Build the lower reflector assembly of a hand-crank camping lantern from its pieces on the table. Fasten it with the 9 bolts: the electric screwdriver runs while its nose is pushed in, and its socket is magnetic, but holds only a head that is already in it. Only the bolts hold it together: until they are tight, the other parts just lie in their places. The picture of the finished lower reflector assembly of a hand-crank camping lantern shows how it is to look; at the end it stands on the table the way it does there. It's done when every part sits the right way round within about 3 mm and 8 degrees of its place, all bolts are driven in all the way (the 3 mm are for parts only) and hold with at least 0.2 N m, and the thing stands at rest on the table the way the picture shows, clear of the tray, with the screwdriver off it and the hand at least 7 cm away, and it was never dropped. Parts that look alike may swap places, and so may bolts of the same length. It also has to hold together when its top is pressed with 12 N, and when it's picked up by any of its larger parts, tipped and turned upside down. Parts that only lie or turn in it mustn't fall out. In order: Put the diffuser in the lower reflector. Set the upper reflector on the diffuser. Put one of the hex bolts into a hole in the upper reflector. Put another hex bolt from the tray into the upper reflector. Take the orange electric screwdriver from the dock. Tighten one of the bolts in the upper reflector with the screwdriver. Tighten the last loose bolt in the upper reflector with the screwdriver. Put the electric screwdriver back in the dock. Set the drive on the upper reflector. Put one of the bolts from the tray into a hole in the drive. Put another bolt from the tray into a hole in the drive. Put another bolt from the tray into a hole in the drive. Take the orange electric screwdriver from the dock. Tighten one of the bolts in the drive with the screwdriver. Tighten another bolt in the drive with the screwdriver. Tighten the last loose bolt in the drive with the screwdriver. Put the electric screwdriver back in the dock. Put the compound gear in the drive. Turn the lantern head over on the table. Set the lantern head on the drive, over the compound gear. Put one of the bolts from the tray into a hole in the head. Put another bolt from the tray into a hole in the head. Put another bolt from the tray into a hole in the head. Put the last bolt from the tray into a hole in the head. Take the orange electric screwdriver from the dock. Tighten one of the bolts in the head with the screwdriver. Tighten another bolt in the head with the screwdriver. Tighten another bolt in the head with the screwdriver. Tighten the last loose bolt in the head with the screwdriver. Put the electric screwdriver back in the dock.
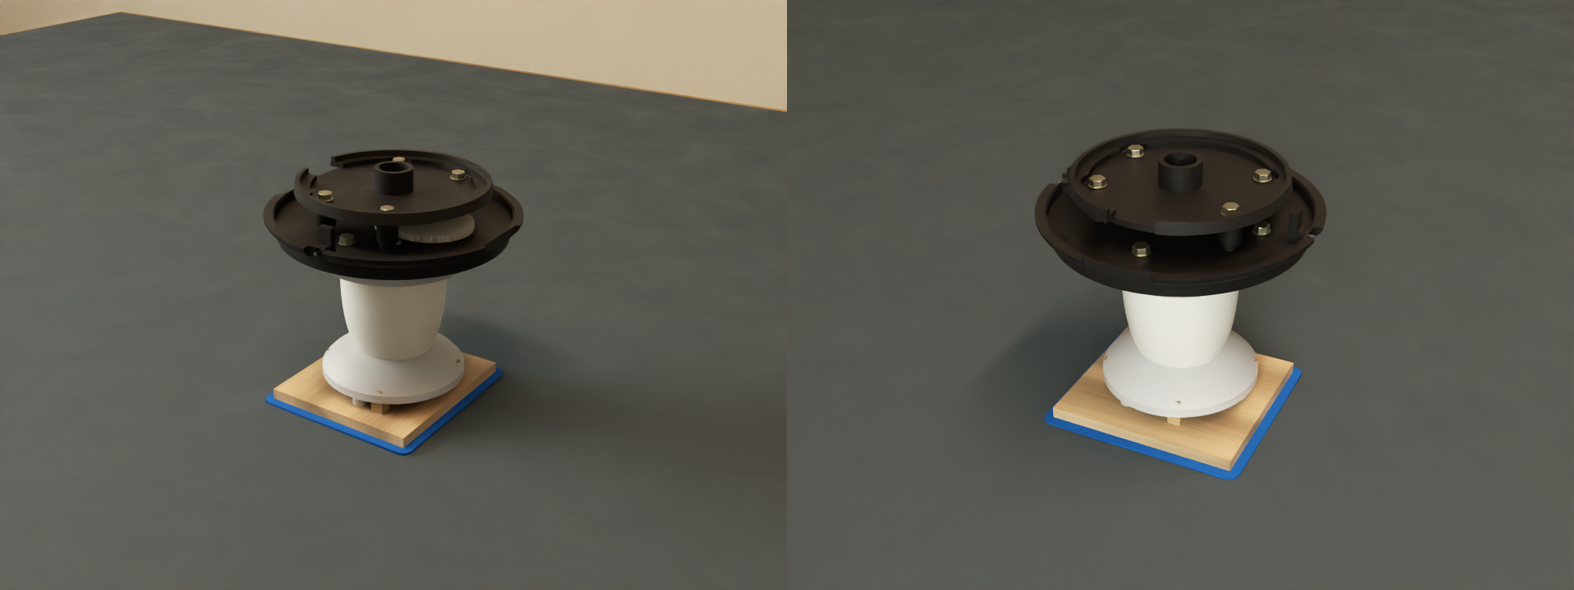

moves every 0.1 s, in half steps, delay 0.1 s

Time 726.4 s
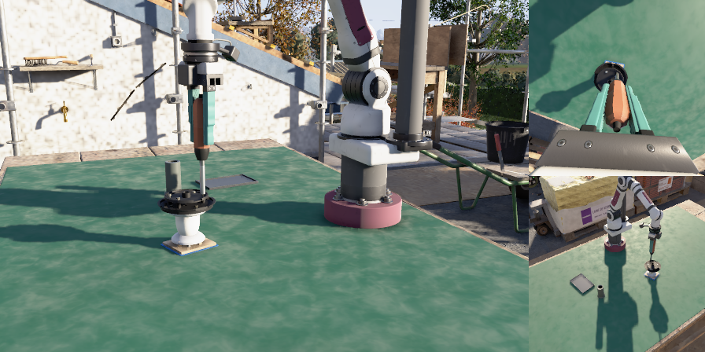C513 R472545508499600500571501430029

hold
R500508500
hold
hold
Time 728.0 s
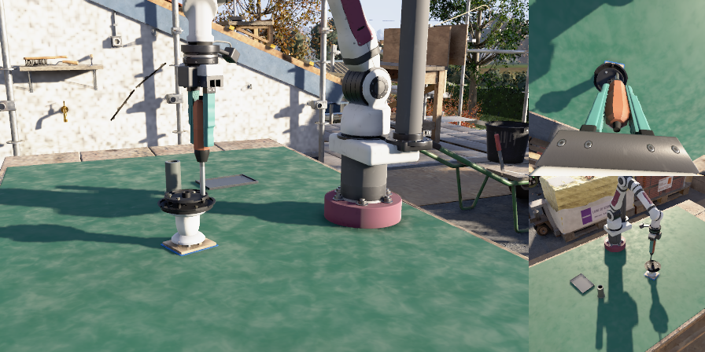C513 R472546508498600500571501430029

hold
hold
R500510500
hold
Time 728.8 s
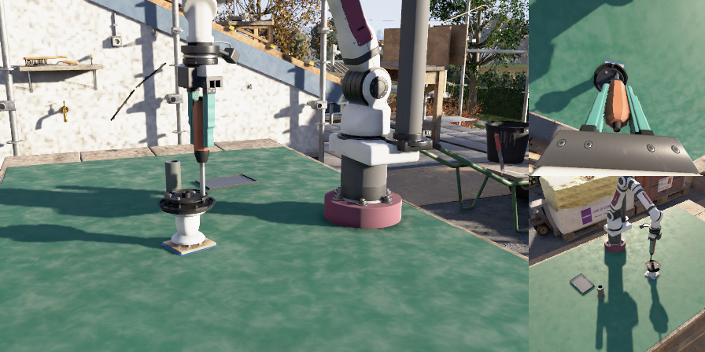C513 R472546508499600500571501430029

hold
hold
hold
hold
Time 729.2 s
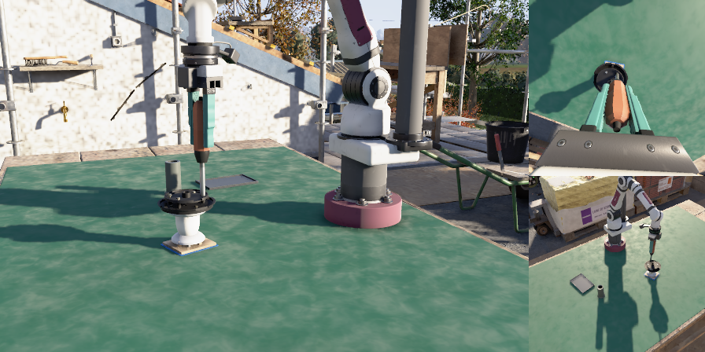C513 R472547508499600500571501430029

hold
hold
R502510501
hold
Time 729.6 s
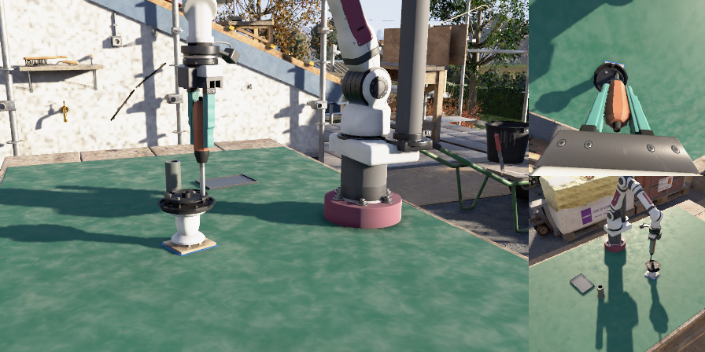C513 R472547508499600500571501430029

hold
hold
hold
hold
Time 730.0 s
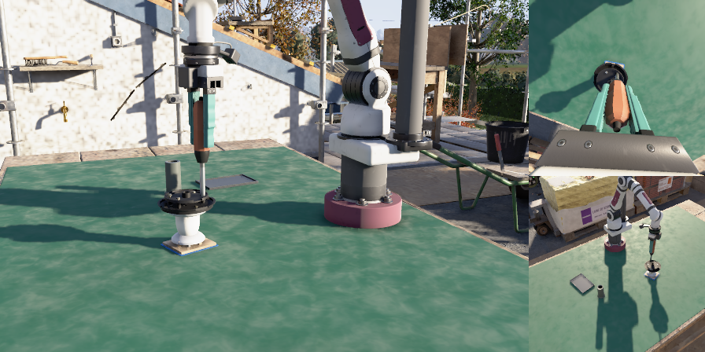C513 R472547508498600500571501430029

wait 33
R498506503499500497500
R494500505497500493500
R487498508493500485500
R480502511489500478500
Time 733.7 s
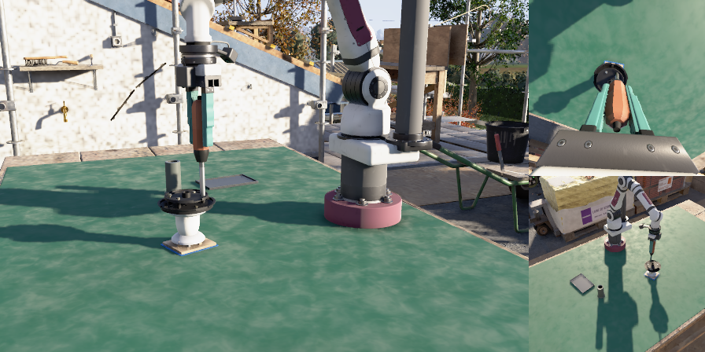C513 R471546509502600498571497430029

R475506515487500474500
R473508518483500471500
R470510518483500469500
R471512517484502470500
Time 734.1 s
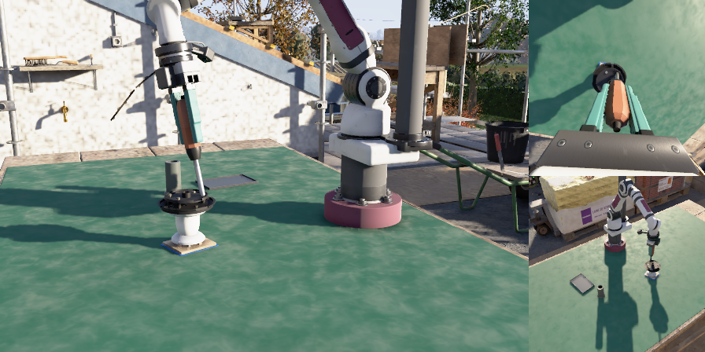C513 R465546512524596486568473432029

R475510515487502477500
R480506511490500486500
R484502509496500495500
R491494506500500500500
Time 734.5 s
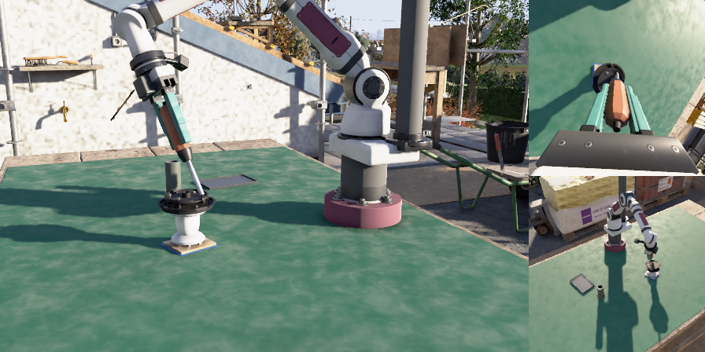C513 R460548515539589477562456435029

R496488502
R498484499502500504500
R500480490507502507500
R500472478513506514500
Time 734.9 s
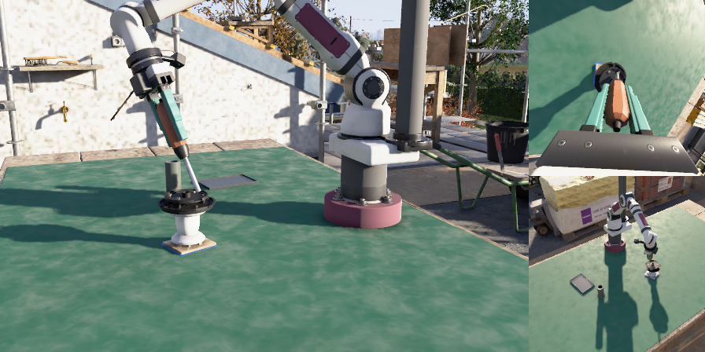C513 R460546515537591479563459434029

R502470465519510522500
R502474451523516533500
R503482443524516539500
R504490449521514534500
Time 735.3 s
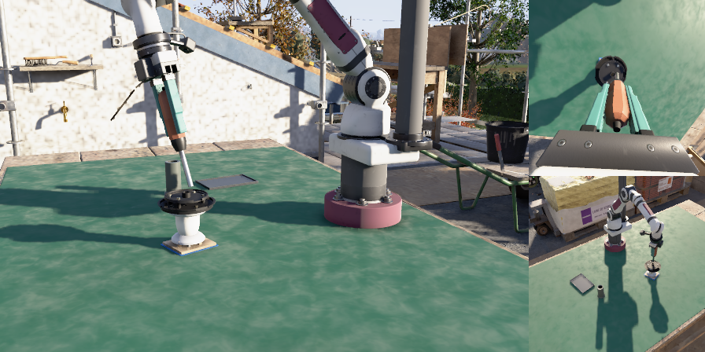C513 R460540506517598491563483424028

R502496462512512525500
R500500478504508515500
R501502491503504507500
hold
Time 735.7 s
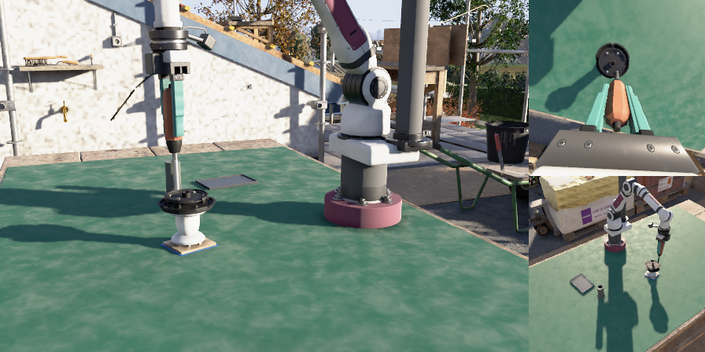C513 R460540500500600499558500419029

hold
hold
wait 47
R500500500
R500502500
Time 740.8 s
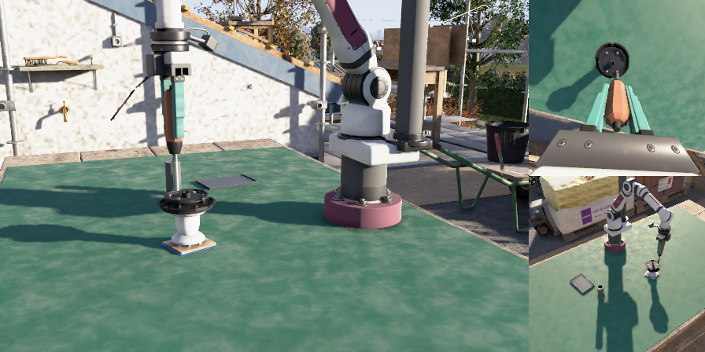C513 R460541500500600500558500419029

R502504501499500502500
R504506501
R504506501
R503504499
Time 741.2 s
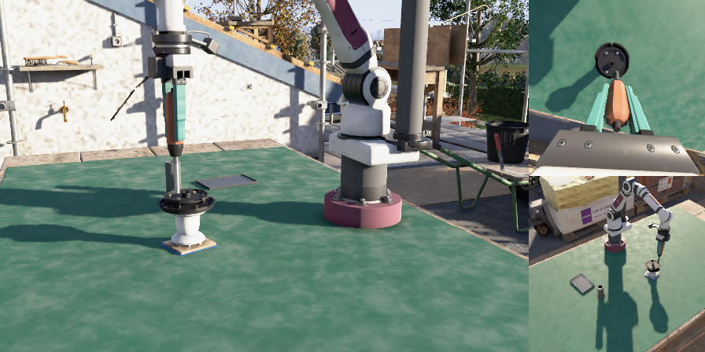C513 R461542500499600499558500419029

R502504501501500503500
R502506501
R503504499
R500504500
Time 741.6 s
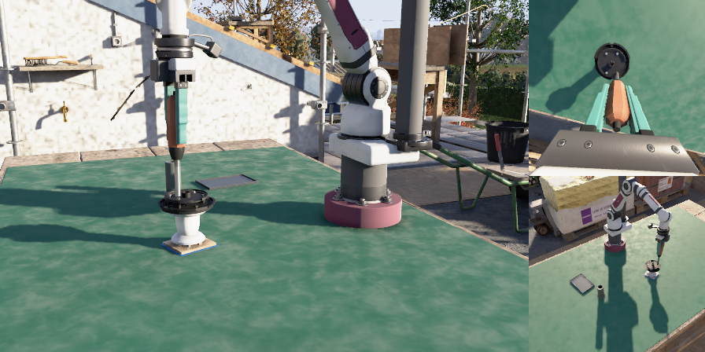C513 R461543500498600500558501419029

hold
R502502501
R502502501
hold
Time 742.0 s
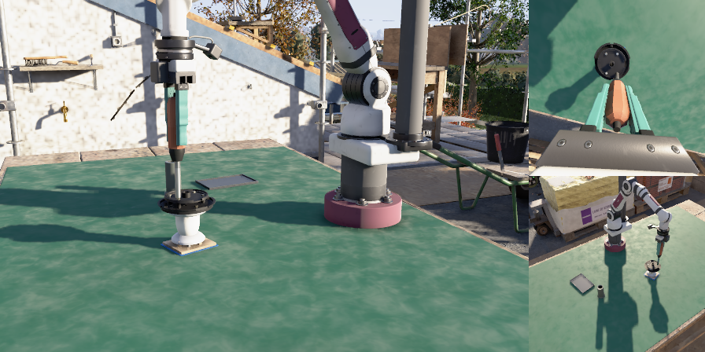C513 R461544500498600500558501419029

R500502500
hold
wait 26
R500498500
R500494500
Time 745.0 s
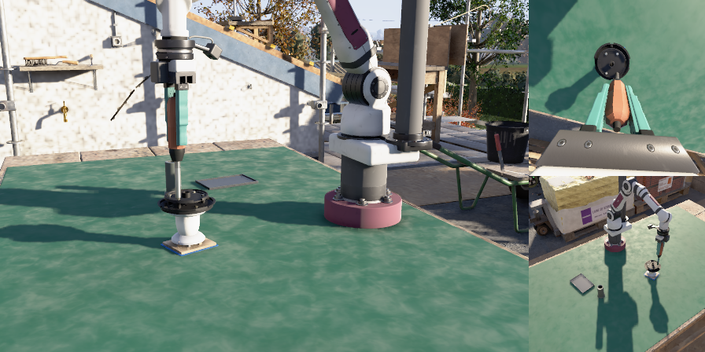C513 R461544500498600500558501419029

R498486499500504500500
R497484498500506500500
R495484497499508497500
R495488497499508497500
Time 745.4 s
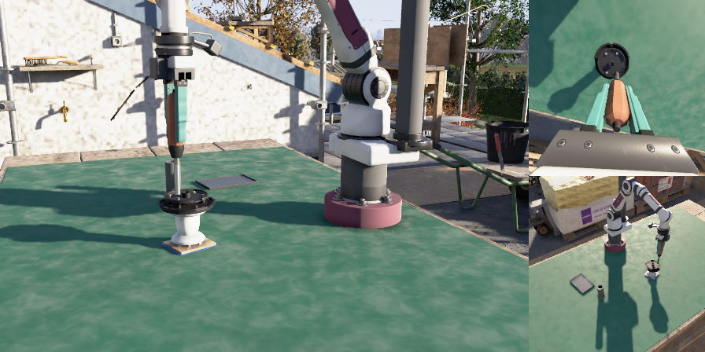C513 R461542500499600500556501417029

R497492498
R500496500500502500500
hold
R500498500
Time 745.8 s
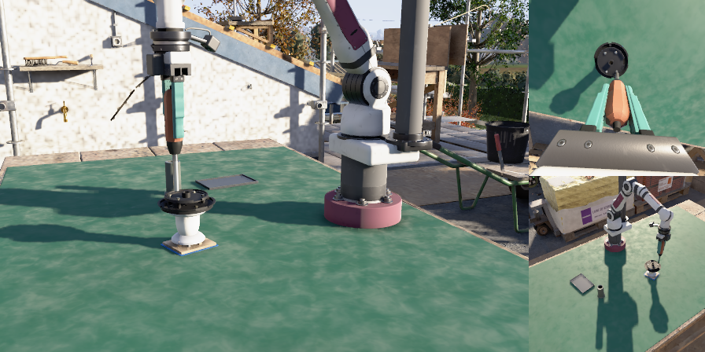C513 R461540499500600500553500415029

hold
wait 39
R500502500
R500504500
R500506500502500501500
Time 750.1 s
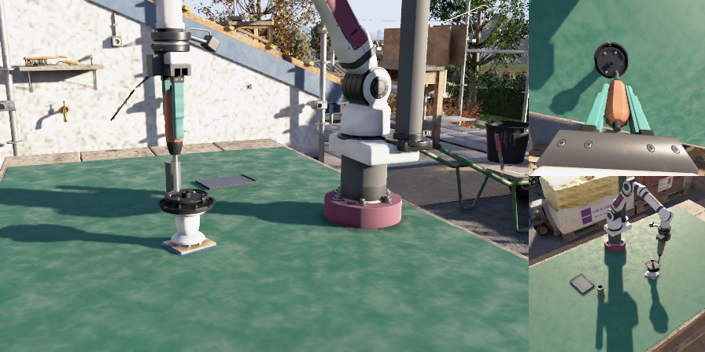C513 R461541499500600500553500415029

R500504500
R503504499
R503506499501500498500
R500506500
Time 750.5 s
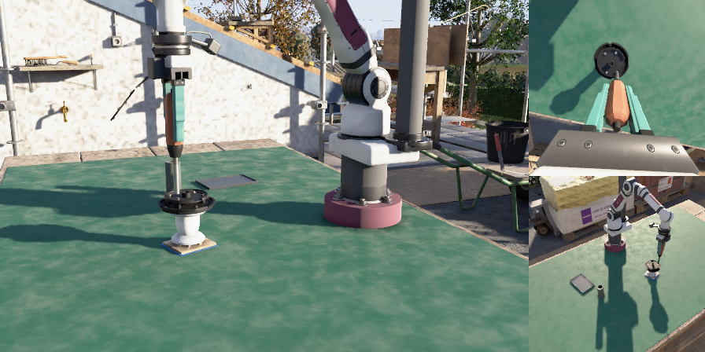C513 R461542499499600501553501415029

R500506500502500501500
R500504500
R501502498
R500502500
